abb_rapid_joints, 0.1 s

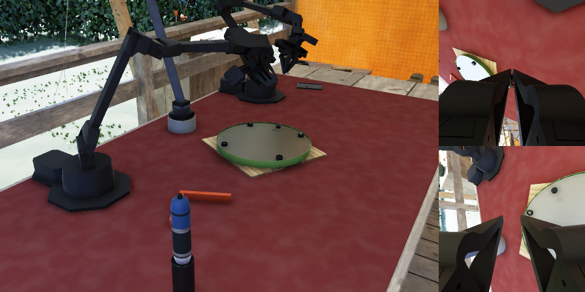R joints 56 29 64 42 74 -21, 259 55 202, -39 57 -72, 81 -16 -57, 24. L joints -4 -41 143 30 79 147, 213 381 155, 5 -49 -87, 39 81 -43, 3. Camera 879 -1085 589, -50 75 -43, 83 55 0
T_ROB_R: MoveAbsJ [55.7,28.6,64.1,42.3,73.7,-21.1], vmax, fine, tool0;
T_ROB_R: g_MoveTo 23.9;
T_ROB_L: MoveAbsJ [-4.3,-40.8,142.7,30.1,78.7,147.2], vmax, fine, tool0;
T_ROB_L: g_MoveTo 2.7;

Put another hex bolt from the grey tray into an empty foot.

T_ROB_R: MoveAbsJ [56.8,28.9,64.8,42.7,72.1,-21.0], vmax, fine, tool0;
T_ROB_L: MoveAbsJ [7.8,-38.5,141.5,33.6,73.4,149.1], vmax, fine, tool0;
T_ROB_L: g_MoveTo 0.0;
